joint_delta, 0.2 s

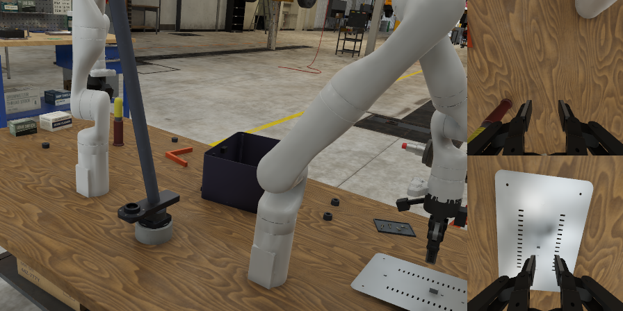R joints -87 31 -45 118 38 42 112, 268 -646 116, 0 -8 -100, 100 8 -1, 30. L joints -31 4 22 126 -2 50 154, 234 539 194, 0 -1 -100, -98 18 0, 42. Camera -730 -706 627, 79 51 -35, 57 -82 10

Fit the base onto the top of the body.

R506532543503550462438500 L444561537483461460532500
